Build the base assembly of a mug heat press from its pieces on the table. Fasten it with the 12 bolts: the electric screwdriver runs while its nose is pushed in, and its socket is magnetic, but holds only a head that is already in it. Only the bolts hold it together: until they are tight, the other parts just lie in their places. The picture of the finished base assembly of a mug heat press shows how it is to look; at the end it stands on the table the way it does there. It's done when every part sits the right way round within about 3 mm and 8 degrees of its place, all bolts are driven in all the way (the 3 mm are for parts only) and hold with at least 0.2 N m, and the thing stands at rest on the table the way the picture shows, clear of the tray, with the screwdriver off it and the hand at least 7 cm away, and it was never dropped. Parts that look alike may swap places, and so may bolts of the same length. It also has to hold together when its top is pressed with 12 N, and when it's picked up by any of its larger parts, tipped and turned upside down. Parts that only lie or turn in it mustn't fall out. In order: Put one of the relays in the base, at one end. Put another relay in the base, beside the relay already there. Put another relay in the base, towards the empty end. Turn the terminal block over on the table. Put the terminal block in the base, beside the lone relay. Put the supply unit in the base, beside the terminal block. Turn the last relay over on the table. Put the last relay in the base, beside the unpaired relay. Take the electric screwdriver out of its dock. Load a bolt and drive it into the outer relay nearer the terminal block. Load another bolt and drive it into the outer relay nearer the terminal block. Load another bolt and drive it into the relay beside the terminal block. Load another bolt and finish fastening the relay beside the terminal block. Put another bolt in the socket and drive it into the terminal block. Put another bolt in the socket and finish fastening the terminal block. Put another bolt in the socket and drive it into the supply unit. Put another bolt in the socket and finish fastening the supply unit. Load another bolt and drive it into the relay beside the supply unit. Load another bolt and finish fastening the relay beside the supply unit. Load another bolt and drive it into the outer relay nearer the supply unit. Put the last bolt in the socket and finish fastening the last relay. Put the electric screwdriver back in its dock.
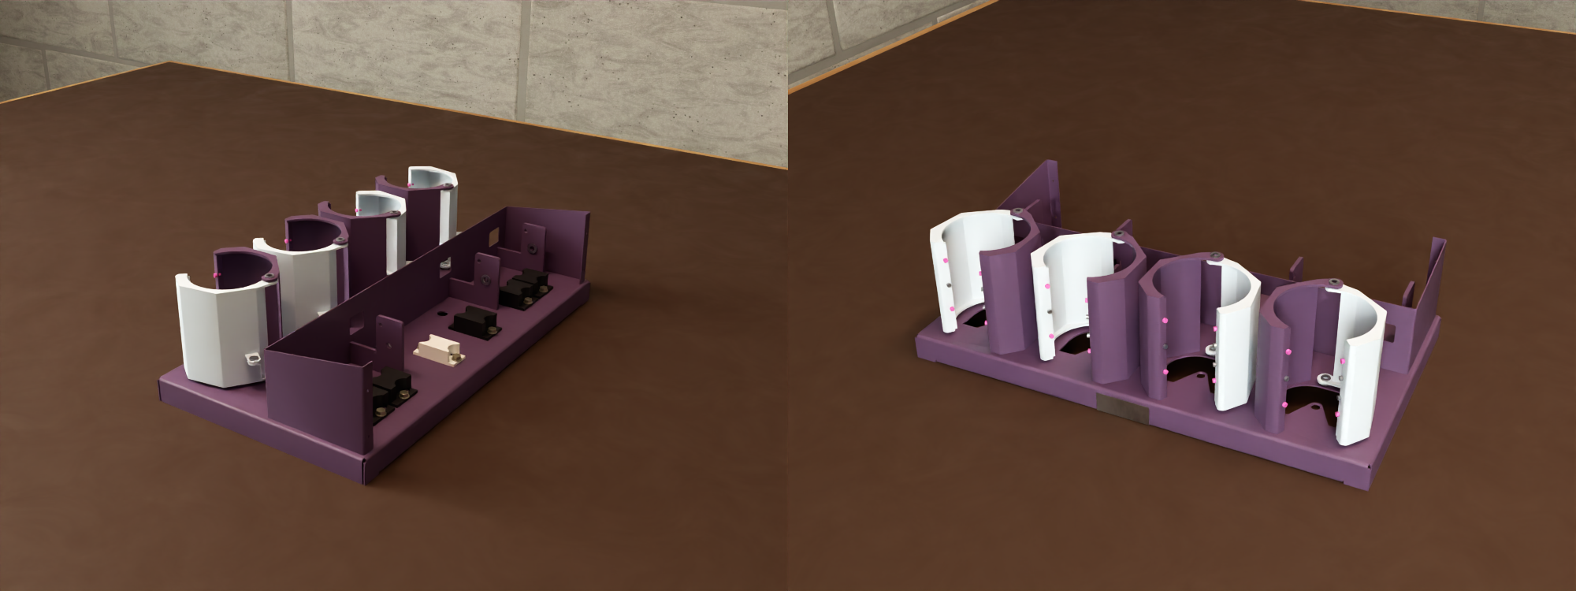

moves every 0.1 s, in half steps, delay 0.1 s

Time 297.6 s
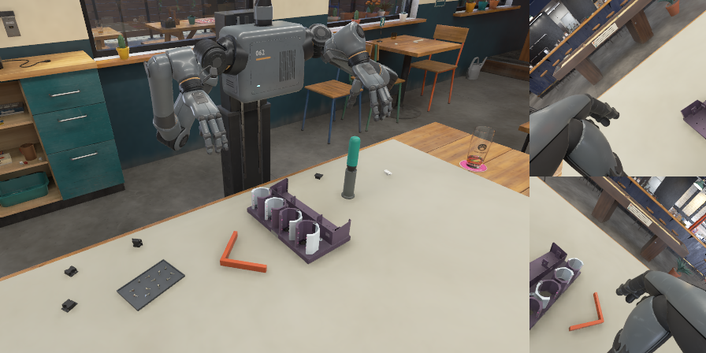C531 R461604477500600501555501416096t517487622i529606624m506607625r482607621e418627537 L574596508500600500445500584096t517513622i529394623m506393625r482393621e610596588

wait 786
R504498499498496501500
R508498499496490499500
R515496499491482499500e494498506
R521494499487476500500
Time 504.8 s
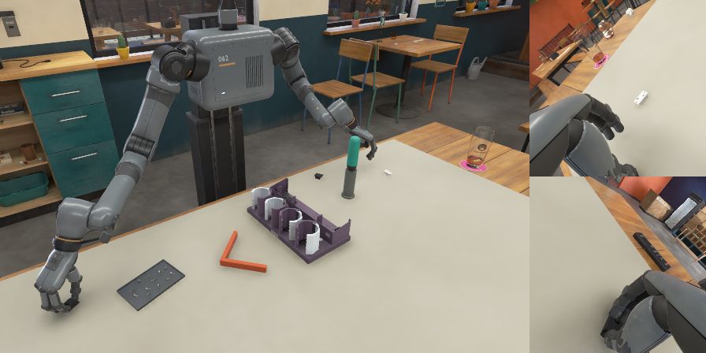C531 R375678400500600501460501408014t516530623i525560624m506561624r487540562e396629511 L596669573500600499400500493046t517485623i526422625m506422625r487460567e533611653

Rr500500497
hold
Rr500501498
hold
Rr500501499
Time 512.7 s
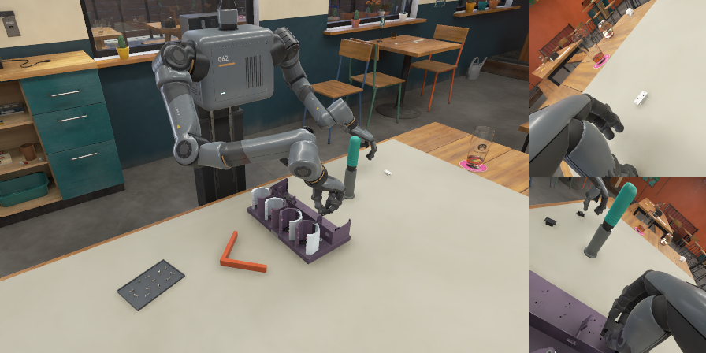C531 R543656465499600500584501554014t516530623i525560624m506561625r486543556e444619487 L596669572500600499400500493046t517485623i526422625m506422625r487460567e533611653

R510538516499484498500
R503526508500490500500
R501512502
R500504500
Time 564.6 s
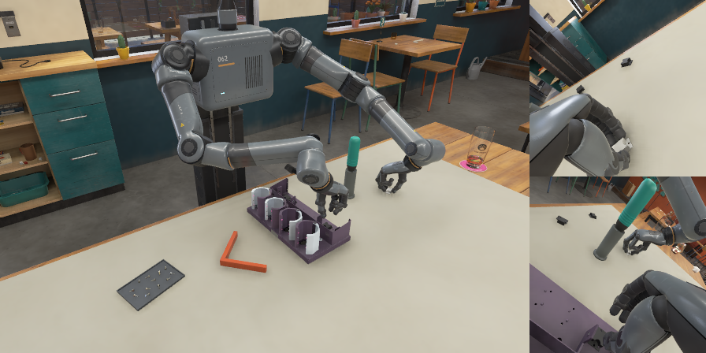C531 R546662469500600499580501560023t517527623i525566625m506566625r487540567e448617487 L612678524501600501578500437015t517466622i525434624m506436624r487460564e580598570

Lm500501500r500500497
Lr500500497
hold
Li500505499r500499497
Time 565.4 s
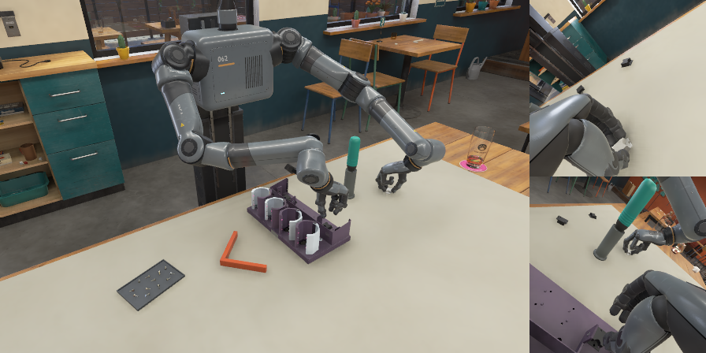C531 R546662469500600499580501560023t517527623i525566625m506566625r487540567e448617487 L612678524501600501578500437014t517465622i525434624m506436624r487459557e580598570

hold
Lm500501500
hold
hold
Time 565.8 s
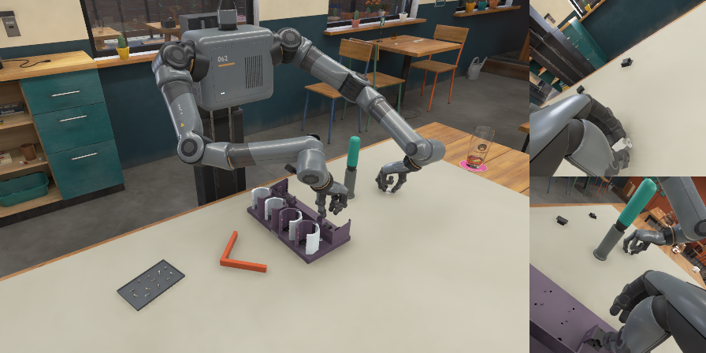C531 R546662469500600499580501560023t517527623i525566625m506566625r487540567e448617487 L612678524500600501578500437014t517465622i525434624m506436623r486457556e580598570

hold
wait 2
L501504497
L501502497
Lt500498500
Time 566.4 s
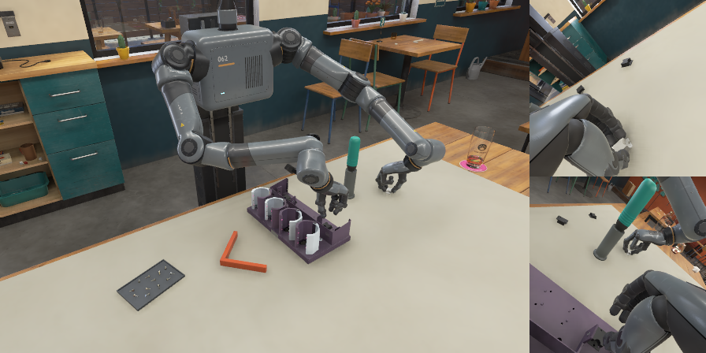C531 R546662469500600499580501560023t517527623i525566625m506566625r487540567e448617487 L612678524501600501578500437013t517465622i525435624m506436624r486457556e580598570

L502502499
hold
Lt501497500m500502500
hold
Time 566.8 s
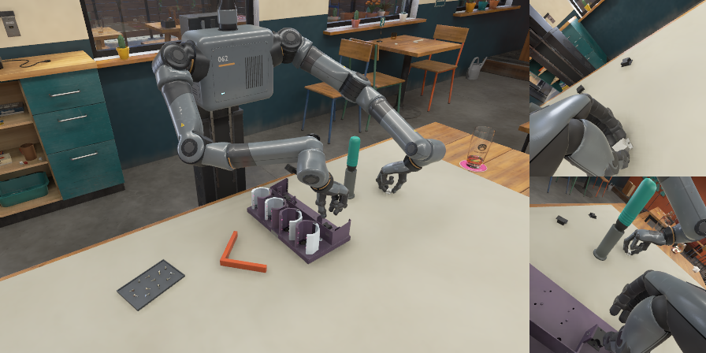C531 R546662469500600499580501560023t517527623i525566625m506566625r487540567e448617487 L612678524501600500578500437013t517466622i525436624m506436623r486457556e580598570

hold
Lt500496499i500504500
hold
Lm500503499
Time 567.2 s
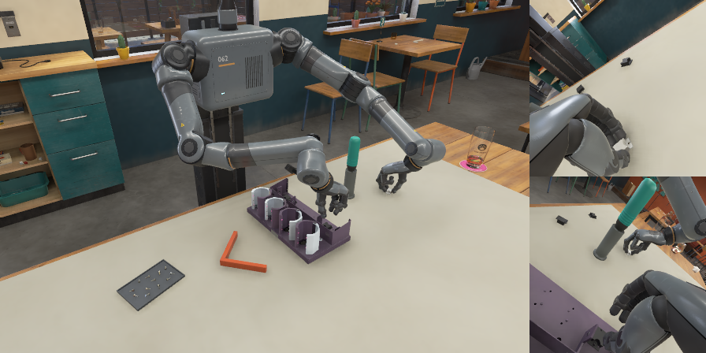C531 R546662469500600499580501560023t517527623i525566625m506566625r487540567e447617487 L612678524501600500578500437012t517465623i525436625m506437624r486457556e580597570

Lt501495499i500505499
hold
hold
hold
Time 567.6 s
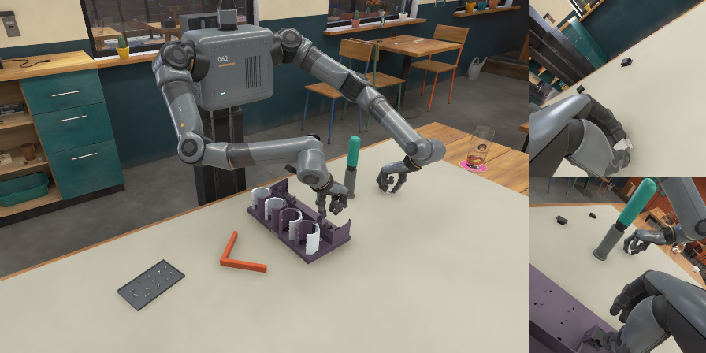C531 R546662469500600499580501560023t517527623i525566625m506566625r487540567e448617487 L612678524501600500578500437012t517465623i525436625m506437624r486457556e580597570

hold
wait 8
Lt501494499
hold
Lt501494498
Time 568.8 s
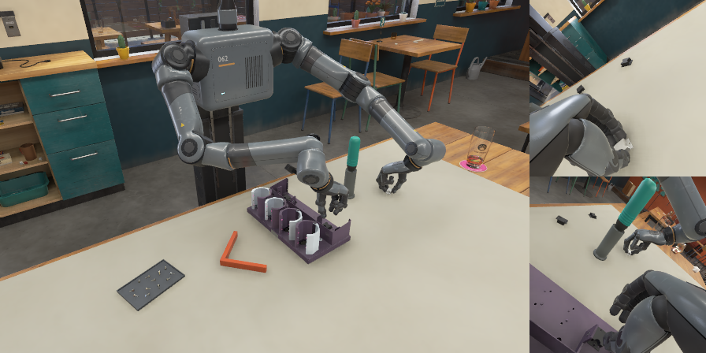C531 R546662469500600499580501560023t517527623i525566625m506566625r487540567e448617487 L612678524501600500578500437012t517465623i525436625m506437624r486457556e580597570

Li500505499m500503500
hold
hold
hold
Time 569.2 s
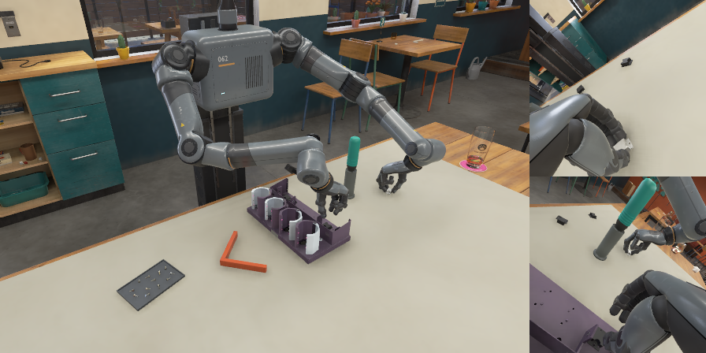C531 R546662469500600499580501560023t517527623i525566625m506566625r487540567e448617487 L612678524501600500578500437012t517465623i525436625m506438625r486457556e580597570

Lm500503499
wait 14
R497494499500502500500
R492484496500504500500 L502502499
R483472489500506500500
R469460479500508500500 L500500500
R451454468500510500500 L500496500
